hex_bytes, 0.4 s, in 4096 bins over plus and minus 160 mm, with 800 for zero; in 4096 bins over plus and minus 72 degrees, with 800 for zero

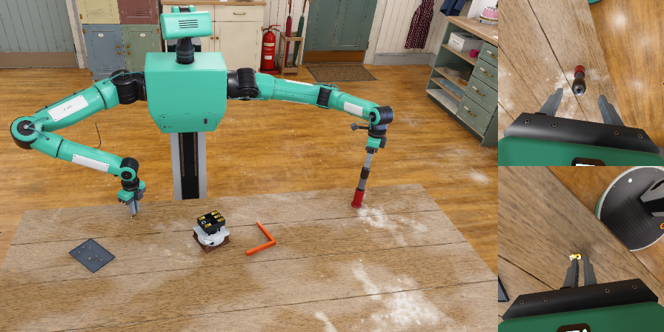R -416 1136 1240, 0 100 0, 48 0 88, 10. L 546 920 1364, 0 100 0, 39 0 92, 70. Base. Camera 1166, 3 58 81, 100 -5 0

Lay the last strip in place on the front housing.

82A80E89F7FD8027E0E868008008008008008005D8800800800
